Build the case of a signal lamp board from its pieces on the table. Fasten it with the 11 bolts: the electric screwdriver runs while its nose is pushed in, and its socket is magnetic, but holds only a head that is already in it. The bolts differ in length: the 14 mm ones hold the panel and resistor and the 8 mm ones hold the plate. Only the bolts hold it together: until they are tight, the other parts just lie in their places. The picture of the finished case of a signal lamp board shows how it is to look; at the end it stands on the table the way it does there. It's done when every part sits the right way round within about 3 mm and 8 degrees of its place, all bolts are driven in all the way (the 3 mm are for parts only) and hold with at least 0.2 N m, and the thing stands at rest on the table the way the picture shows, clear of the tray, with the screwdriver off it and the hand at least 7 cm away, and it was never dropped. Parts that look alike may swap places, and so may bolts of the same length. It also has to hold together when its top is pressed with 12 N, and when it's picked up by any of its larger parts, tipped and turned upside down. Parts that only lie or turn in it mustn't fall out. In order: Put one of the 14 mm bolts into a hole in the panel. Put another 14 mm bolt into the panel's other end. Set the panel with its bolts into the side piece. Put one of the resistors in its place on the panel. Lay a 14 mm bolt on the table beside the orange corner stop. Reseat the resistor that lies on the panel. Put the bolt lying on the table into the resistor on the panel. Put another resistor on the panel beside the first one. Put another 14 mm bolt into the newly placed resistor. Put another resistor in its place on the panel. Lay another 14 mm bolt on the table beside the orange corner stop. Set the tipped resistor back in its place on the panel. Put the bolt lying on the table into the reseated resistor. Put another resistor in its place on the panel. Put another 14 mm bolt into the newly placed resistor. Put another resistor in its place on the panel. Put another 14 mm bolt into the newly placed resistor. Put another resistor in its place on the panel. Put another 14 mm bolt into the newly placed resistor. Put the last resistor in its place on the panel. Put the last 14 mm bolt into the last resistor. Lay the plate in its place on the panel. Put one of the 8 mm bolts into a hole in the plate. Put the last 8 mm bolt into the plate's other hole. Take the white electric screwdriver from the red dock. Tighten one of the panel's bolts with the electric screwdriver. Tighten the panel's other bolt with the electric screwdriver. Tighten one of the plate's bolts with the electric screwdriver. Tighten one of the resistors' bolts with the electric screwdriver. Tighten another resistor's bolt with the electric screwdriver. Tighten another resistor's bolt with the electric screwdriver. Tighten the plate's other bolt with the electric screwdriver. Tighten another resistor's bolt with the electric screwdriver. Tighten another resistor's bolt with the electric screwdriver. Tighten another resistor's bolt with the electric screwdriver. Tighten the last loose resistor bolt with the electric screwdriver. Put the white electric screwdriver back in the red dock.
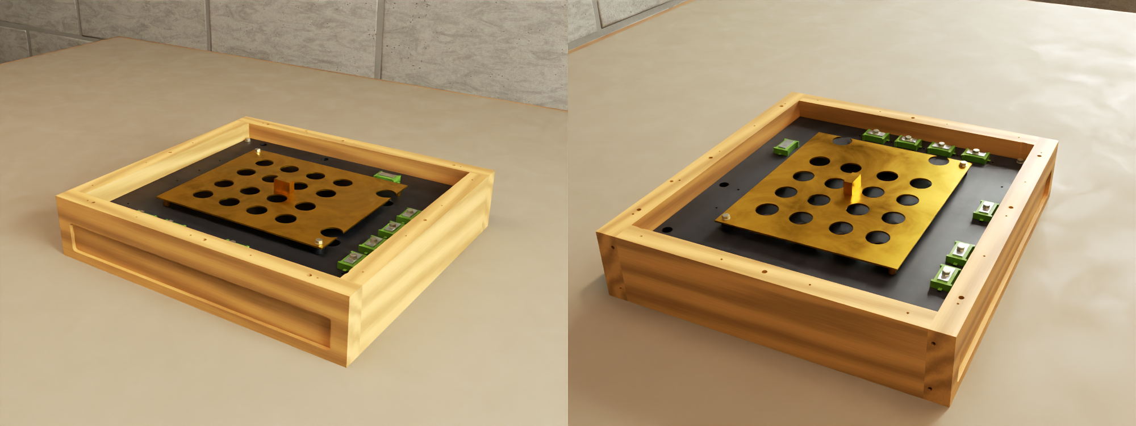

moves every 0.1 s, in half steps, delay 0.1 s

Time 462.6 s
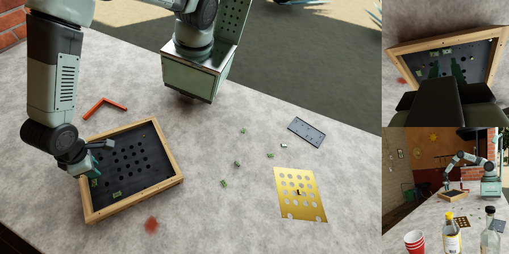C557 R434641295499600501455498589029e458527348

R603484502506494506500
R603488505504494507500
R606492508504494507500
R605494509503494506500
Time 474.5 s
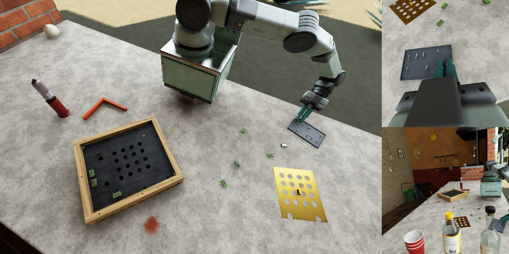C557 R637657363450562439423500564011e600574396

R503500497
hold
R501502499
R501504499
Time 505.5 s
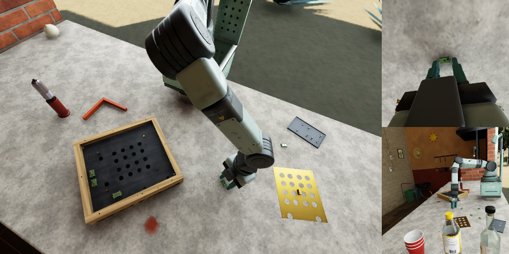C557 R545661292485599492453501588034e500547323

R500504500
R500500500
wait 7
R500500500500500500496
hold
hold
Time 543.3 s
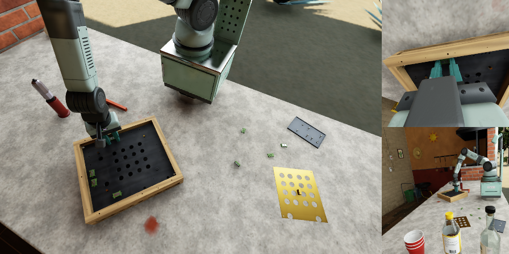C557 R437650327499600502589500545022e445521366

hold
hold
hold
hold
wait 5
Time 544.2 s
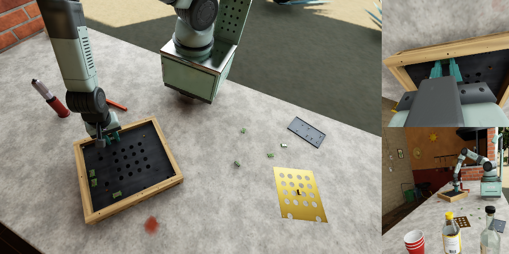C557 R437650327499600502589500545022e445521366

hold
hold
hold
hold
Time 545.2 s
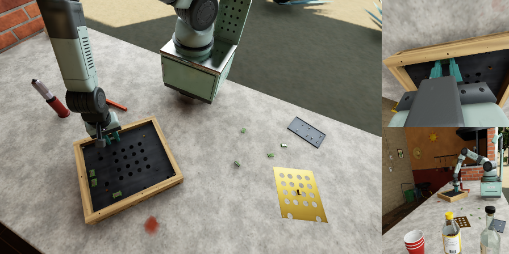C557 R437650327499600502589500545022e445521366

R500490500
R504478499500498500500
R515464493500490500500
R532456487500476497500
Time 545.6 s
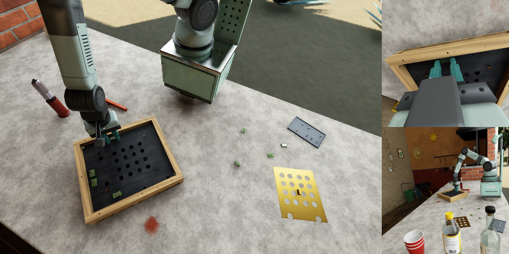C557 R437648327499600502589500545025e446519367

R556464482497456497500
R576478479497442497500e517482497
R583486477497438497503
R586490477496436496497
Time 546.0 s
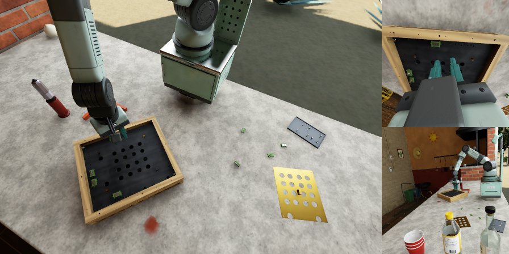C557 R448640323500600500572500570025e450513368

R589492480496436496500
R592494480497436497500e519498480
R592494483496438499500
R593496484494438497500
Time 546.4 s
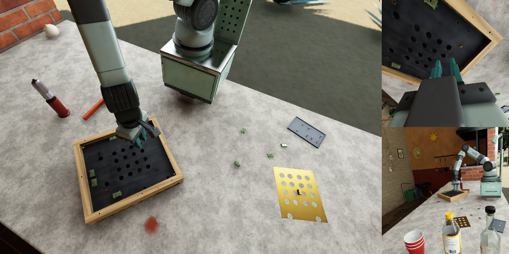C557 R468638319502600498531501595022e454512364

R590496484496438496500e517506477
R592496486496436496497
R595496488494436497507
R596498490494438497500e525512468
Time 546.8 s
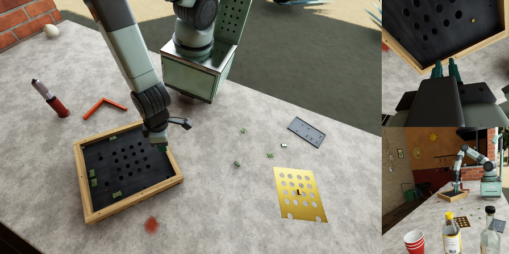C557 R488637315506600496483505598019e460512358

R596498490494440497500
R599498490494438497500
R596500493494436497500e526522464
R596500496494438497496
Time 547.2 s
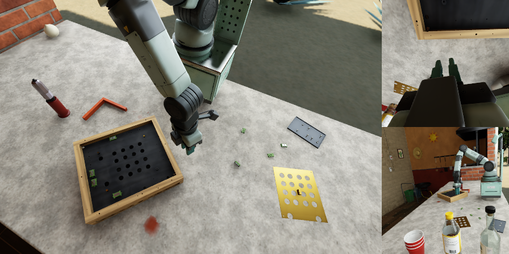C557 R510637313510599495439510578019e467515350

R600498497493438496500
R602500498493436496500e535528461
R600502502494438497500
R602502504493438496500
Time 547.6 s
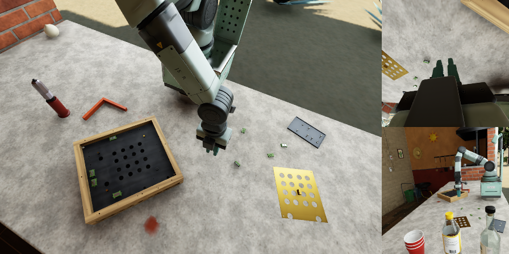C557 R532637312514599496410514540015e474520342

R602502504493436496500e542536462
R599504507493438496497
R601504508491438494507
R603504511491436494500
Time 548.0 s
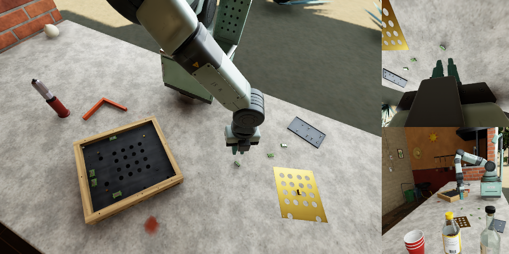C557 R554637313518598499402518493015e484528333

R602504512491438494500e556544468
R603504514491438494500
R602504515493438493500
R601504517493438493500
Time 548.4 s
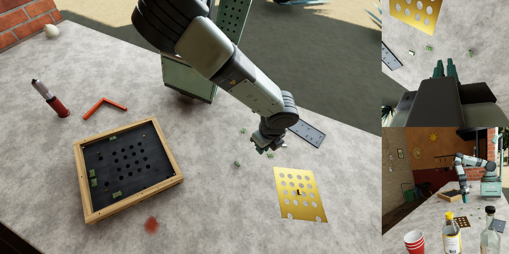C557 R577638316522598502417519447012e497537327

R601506519490438493503e569546483
R598506522490438493500
R601508525491438492496
R602508527491438492500
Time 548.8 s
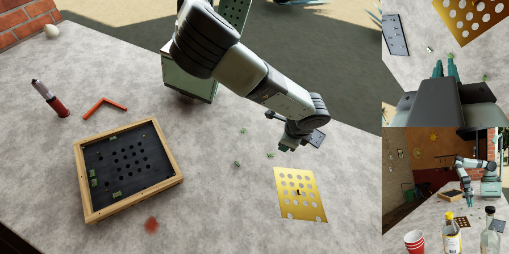C557 R599639320524597507452518414015e512547323

R600510529490436490500e576550502
R598510531491436489500
R595512531491440489500
R598516534491440489500
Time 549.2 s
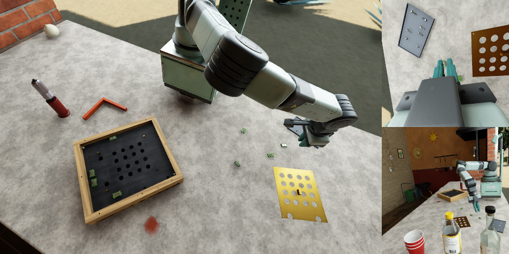C557 R621641327526596513499513401011e529557323

R600520535491438489500
R594524535491438489500e585556535
R581528531491446489500
R564532526493456490500
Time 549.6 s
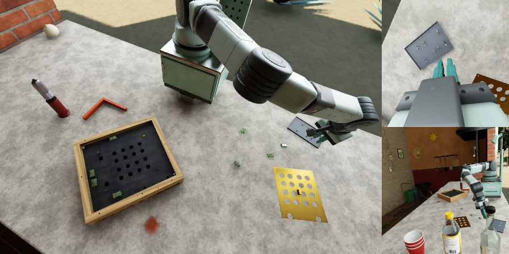C557 R642646334526595519544506411011e549568329

R541528518494470492500
R524520512497484494500
R513512504497494497500
R506506500499498499500
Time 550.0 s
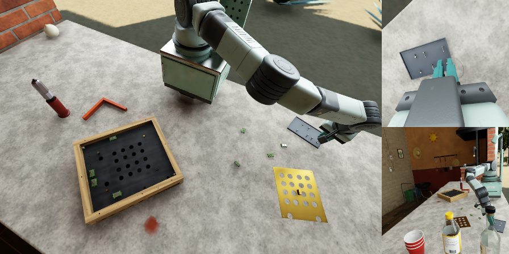C557 R652652339526594522565500424011e559576335

R501502501
hold
hold
hold
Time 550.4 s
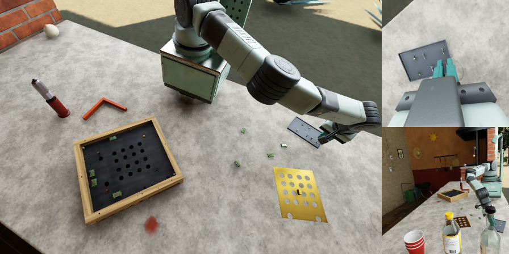C557 R653652339526594522566499424011e560576336

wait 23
R500502500504500496500
R500504500510500490500
R499508499513500487500
R499508499512500484500
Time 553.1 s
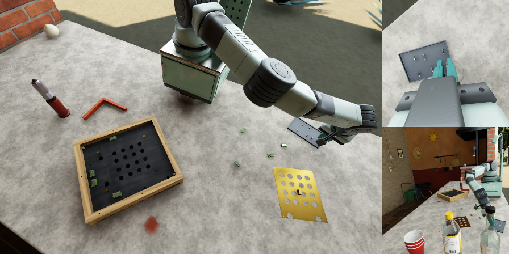C557 R653653339531591526565500424011e558578335

R500508500514500483500
R500506500514500483500
R500506500515500484500
R499506499515500484500e474542498
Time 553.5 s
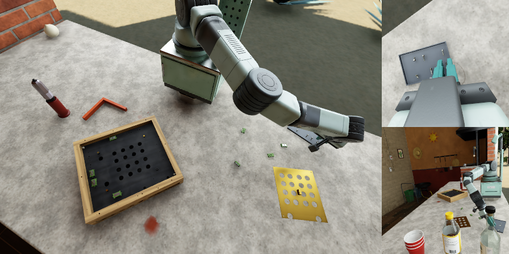C557 R653655339542584535565499424011e552584333

R499506499511500486500
R499506499508500489500
R500504500507500493500
R500506500504500496500
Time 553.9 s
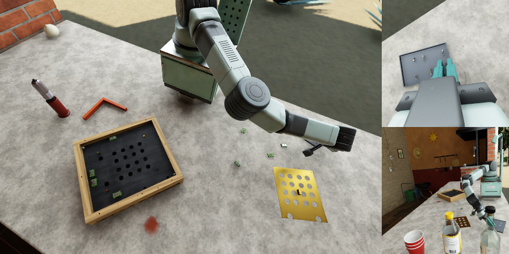C557 R653656338549576542565499424011e547592332

R499506501503500497500
R500506500
R500504500e503494500
R499504501
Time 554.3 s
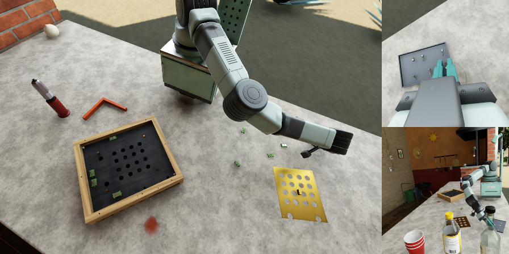C557 R653657338551574543565499424011e546594333

R500504500
R500506500
R500500500
hold
hold
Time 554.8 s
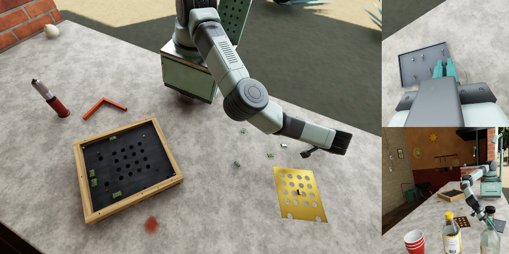C557 R652658338551575543565499424011e546593332

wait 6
R499500501
hold
R499504501
hold
R500500500
hold
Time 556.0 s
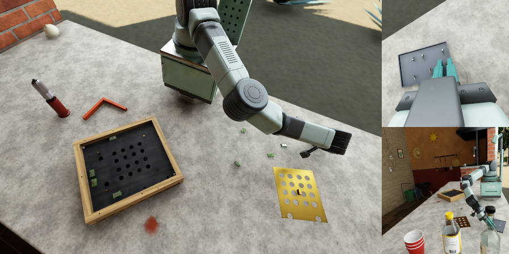C557 R652658339551574543565499424011e546593332

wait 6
R499500501
R499500504
R499502504
R499504501
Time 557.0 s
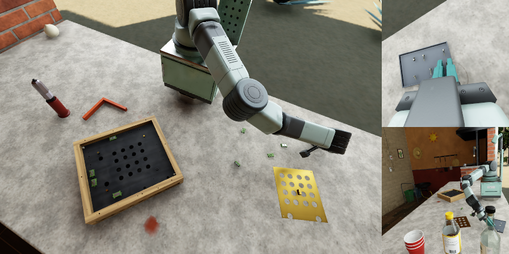C557 R652658339551575543565499424011e546593332

R499504499
R500504500
R500504500
R500500500
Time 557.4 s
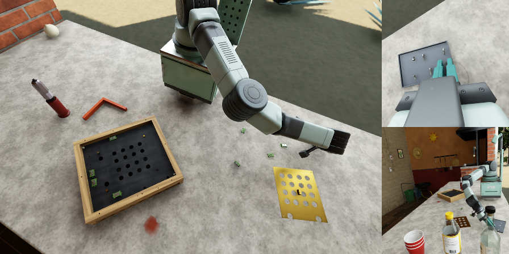C557 R652658339551574543565499424011e546593332

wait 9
R500500500500500500489
hold
hold
hold
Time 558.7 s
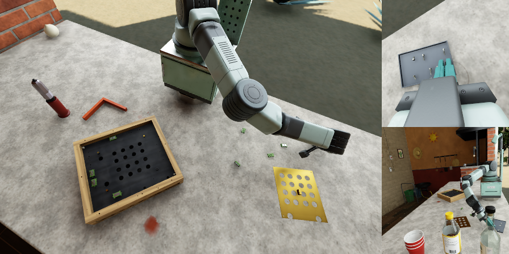C557 R652658339551575543565499424006e546593332

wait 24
R500496500
R500484500
R493468496500502500500
R474454489497506503500
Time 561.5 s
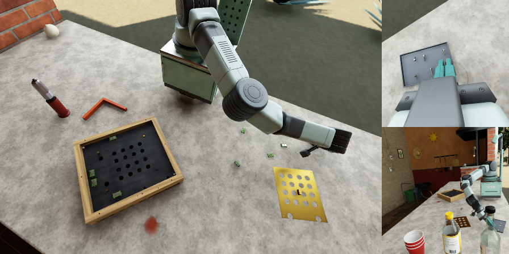C557 R652656339551575543565499424006e546592332

R454448478497512506500
R432454470494518509500
R415464465495520511500e415442468
R406472462495522511500
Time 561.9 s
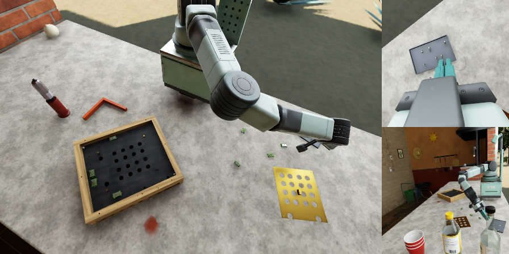C557 R640646334552578534556499417006e534581325

R403480462495524514500
R398484462495524514500
R396486466496524513500e418442496
R398488468496524513500
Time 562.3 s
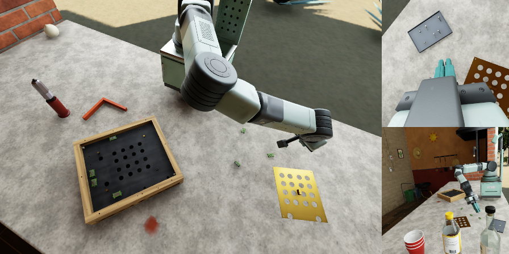C557 R618641326549584522540500408006e515567321

R399490469497524514500
R398490473497524514500e432446512
R396490475496524516500
R396492478499522516500
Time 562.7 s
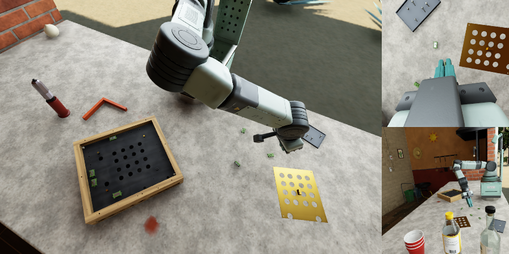C557 R595639320544589511522501402006e498554322

R392492479499524516500e435452524
R392494482500524514500
R391494484500524514500
R392496488500524514500
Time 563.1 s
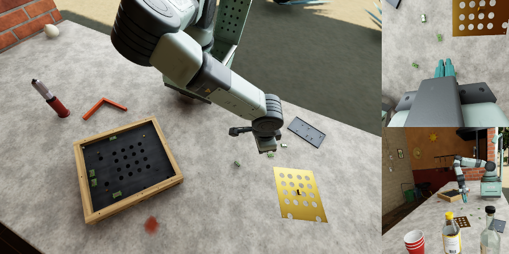C557 R571637315535594503504502400006e483543328

R392498488502524516500e447462535
R392498491502524516500
R392498493502524516500e453468538
R391498495503526514500
